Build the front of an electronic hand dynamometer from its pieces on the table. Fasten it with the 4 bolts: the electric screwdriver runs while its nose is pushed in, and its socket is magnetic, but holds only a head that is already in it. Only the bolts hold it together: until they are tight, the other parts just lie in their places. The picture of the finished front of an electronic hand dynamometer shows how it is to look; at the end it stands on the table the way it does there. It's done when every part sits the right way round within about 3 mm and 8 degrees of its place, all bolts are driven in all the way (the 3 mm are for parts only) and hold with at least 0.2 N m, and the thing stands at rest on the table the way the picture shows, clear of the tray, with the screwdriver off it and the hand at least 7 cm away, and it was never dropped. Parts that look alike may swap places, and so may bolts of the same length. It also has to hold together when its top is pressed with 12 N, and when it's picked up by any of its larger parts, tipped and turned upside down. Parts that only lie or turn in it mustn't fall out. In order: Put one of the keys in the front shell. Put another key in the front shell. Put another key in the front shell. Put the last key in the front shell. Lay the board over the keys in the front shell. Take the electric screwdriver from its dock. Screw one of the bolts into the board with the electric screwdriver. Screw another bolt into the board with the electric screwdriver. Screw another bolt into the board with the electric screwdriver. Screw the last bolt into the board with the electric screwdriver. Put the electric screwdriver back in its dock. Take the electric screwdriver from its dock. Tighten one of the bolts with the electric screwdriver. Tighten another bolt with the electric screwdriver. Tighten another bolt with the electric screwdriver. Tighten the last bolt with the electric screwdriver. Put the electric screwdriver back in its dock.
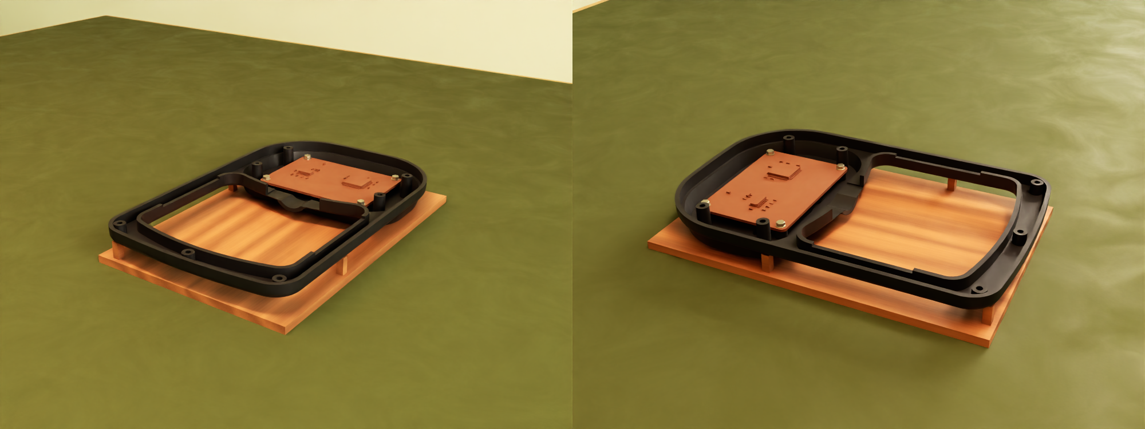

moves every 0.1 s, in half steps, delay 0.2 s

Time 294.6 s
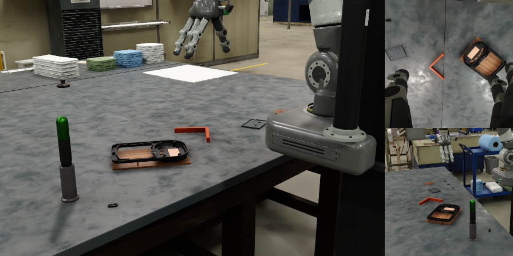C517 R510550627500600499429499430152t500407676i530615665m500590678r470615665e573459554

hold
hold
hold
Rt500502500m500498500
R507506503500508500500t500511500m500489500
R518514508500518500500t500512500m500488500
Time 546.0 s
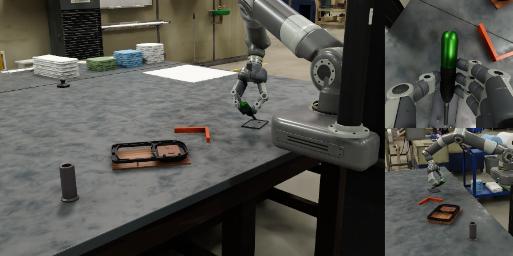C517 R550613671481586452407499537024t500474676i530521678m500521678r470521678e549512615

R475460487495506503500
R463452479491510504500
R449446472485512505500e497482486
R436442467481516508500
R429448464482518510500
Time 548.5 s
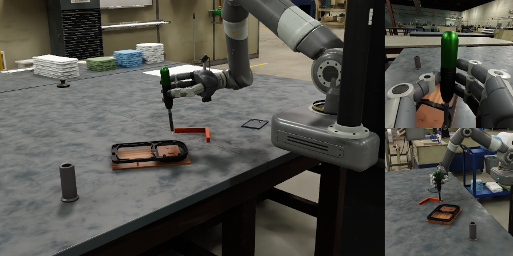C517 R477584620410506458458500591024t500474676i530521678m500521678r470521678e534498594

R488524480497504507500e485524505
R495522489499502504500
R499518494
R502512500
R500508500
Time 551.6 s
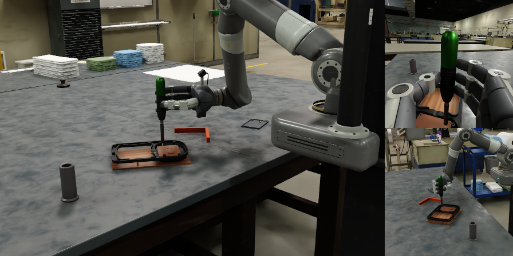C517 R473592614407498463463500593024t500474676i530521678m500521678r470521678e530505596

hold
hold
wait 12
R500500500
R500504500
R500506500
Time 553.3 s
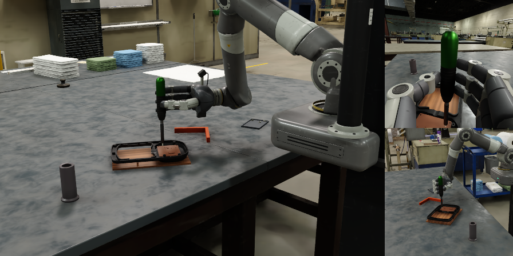C517 R473592614407498463463500593024t500474676i530521678m500521678r470521678e530505596

Rm500489496
hold
hold
hold
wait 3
R500500500
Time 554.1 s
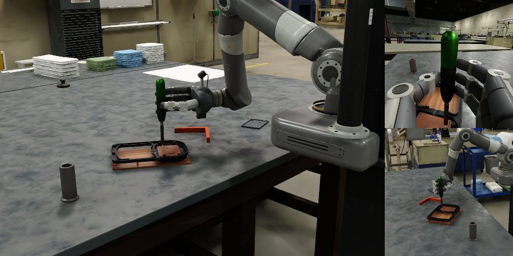C517 R473593614407498463463500593024t500474676i530521678m500521678r470521678e530506596

hold
R500500500
R498500500
R498502500
R500502500
R502502500
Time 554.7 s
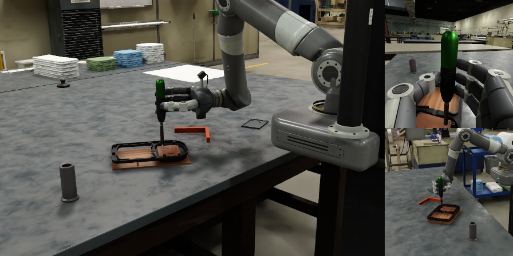C517 R472593614407498463463500593024t500474676i530521678m500521678r470521678e530506596

hold
R500498500
hold
hold
hold
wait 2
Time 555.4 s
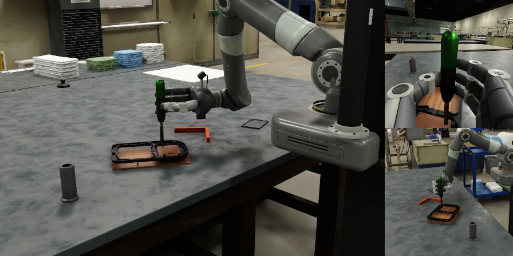C517 R472593614407498463463500593024t500474676i530521678m500521678r470521678e530506596

hold
hold
hold
hold
hold
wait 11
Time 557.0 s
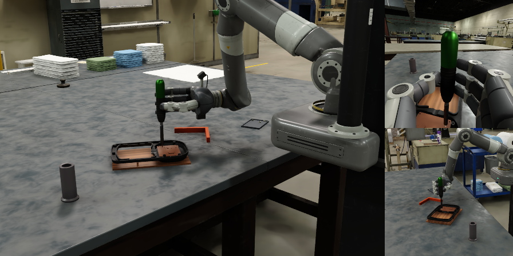C517 R472593614407498463463500593024t500474676i530521678m500521678r470521678e530506596

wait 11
Rt500523490
hold
hold
Rt500523491
hold
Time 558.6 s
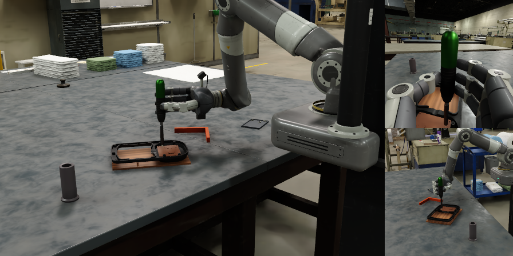C517 R472593614407498463463500593024t500474675i530521678m500522678r470522678e530506596

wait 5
R502498500
R500496500
R496494501
R492494502
R491496504
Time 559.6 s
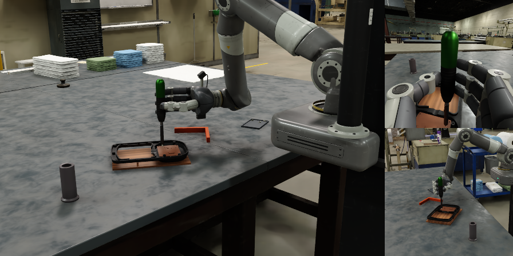C517 R472593614407498463463500593024t500474675i530521678m500522678r470522678e530506596

R491498506
R489500506
R491500504
R495500503
hold
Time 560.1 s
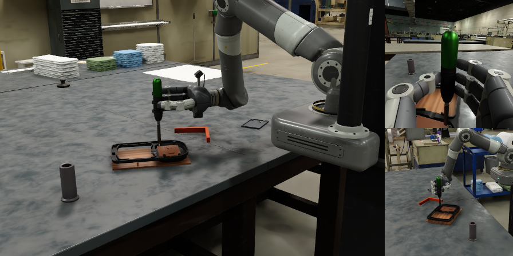C517 R470593616407498463463500593024t500474675i530521678m500522678r470522678e529507595

R500498500
hold
hold
hold
hold
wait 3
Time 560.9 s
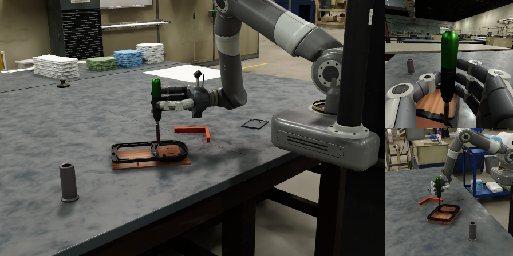C517 R469593616407498463463500593024t500474675i530521678m500522678r470522678e528507595

hold
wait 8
R500500500
R500502500
R500502500
hold
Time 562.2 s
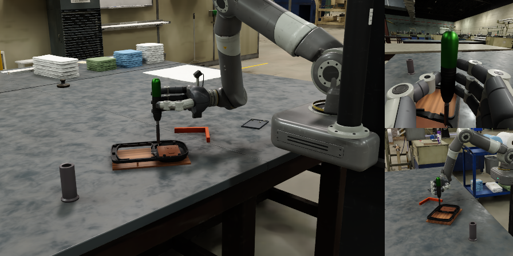C517 R469593616407498463463500593024t500474675i530521678m500522678r470522678e528507595

R500500500
R498500498
hold
R502500498
hold
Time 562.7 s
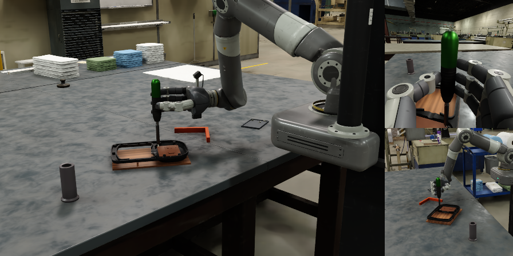C517 R469593616407498463463500593024t500474675i530521678m500522678r470522678e528508595

hold
R502500500
hold
R500500502
hold
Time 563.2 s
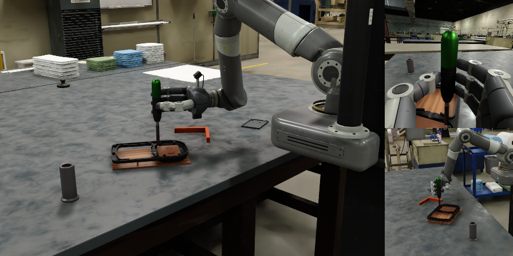C517 R469593616407498463463500593024t500474675i530521678m500522678r470522678e528507596

R498500500
hold
R500500498
hold
hold
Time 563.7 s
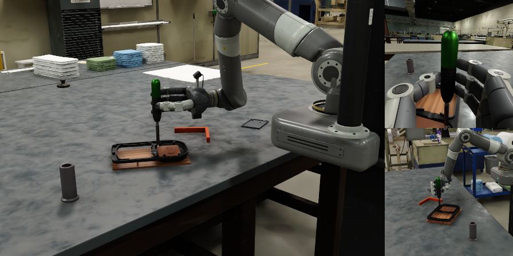C517 R469593616407498463463500593024t500474675i530521678m500522678r470522678e528508596

R502502500
hold
hold
hold
hold
hold
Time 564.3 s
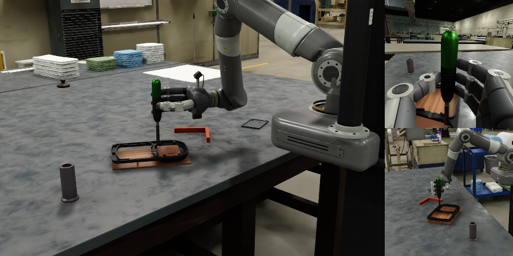C517 R469593616407498463463500593024t500474675i530521678m500522678r470522678e528508596

hold
hold
hold
hold
hold
hold
hold
hold
hold
hold
hold
hold
hold
hold
hold
hold
hold
Rr500487495
hold
hold
hold
hold
hold
hold
hold
hold
hold
hold
Rt500522491
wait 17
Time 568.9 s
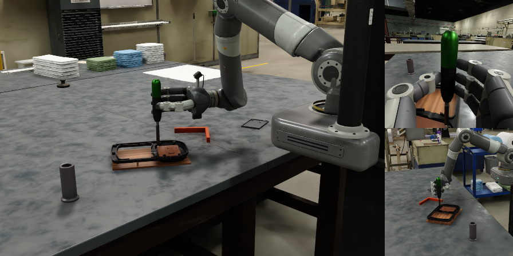C517 R469593616407498463463500593024t500474675i530521678m500522678r470522678e528508596

R500502500i500487495
hold
hold
Rm500489497
hold
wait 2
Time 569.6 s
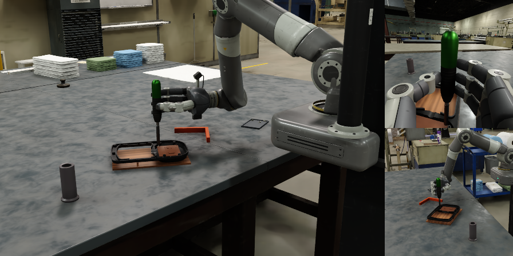C517 R469594616407498463463500593024t500474675i530521678m500522678r470522678e528508596

hold
hold
hold
hold
hold
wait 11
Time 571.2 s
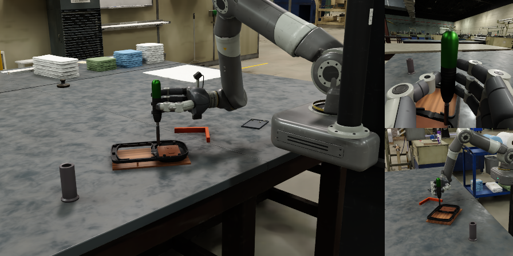C517 R469594616407498463463500593024t500474675i530521678m500522678r470522678e528508596

hold
hold
hold
hold
hold
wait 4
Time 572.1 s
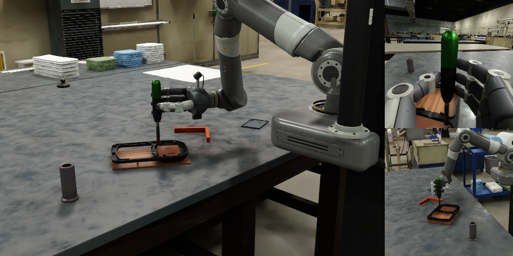C517 R469594616407498463463500593024t500474675i530521678m500522678r470522678e528508596

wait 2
R500498500
R500496500m500488496
R500494500
hold
R502496500
